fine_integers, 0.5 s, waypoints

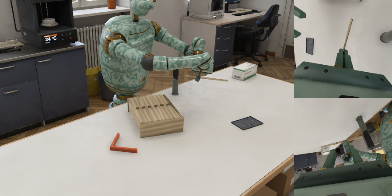R 586 -63 222, -33 72 -61, -93 -34 10, 44. L 530 45 159, 22 -47 -85, -70 54 -47, 3. Base. Camera 1163 -1705 834, -45 79 -41, 87 50 0
58630,-6267,22198,-20063,14787,10653,4432,52951,4522,15875,-12485,27520,-8469,348,0,0,0

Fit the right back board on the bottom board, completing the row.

57751,-3243,20223,-19934,14824,10660,4442,49801,-1066,18372,-5859,29175,-9957,0,18,54,2
